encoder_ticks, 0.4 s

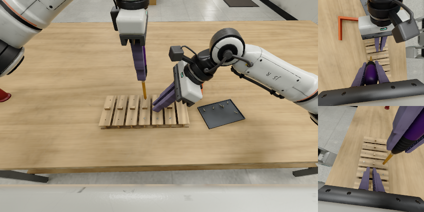R joints 64 35 -63 115 -95 76 -17, 399 6 57, 0 57 -82, 100 0 0, 11. L joints 90 15 -65 89 89 -115 -16, 449 51 164, 1 1 -100, -100 0 -1, 31. Torso joints 222. Base. Camera 142 0 420, 58 0 -82, 0 -100 0
2780,2449,1330,3351,971,2908,1849,11,3075,2221,1306,3064,3066,737,1866,31,222,0,0,2048

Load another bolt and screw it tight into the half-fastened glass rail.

2780,2448,1328,3350,971,2909,1849,11,3070,2223,1304,3068,3062,740,1866,0,222,0,0,2048
